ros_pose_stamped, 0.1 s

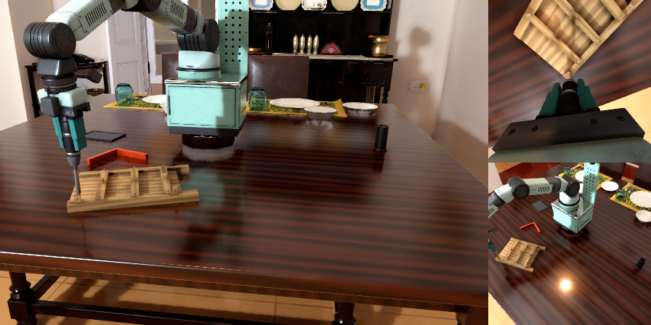R 612 -178 165, -11 3 -99, 28 96 0, 31. Camera 1436 313 429, -94 -12 -33, -13 99 1
pose: {position: {x: 0.6122, y: -0.1776, z: 0.1655}, orientation: {x: -0.140, y: -0.989, z: -0.006, w: 0.056}}
gripper: {position: 0.0314}

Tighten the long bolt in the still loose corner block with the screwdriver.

pose: {position: {x: 0.6120, y: -0.1774, z: 0.1624}, orientation: {x: -0.140, y: -0.989, z: -0.007, w: 0.055}}
gripper: {position: 0.0002}
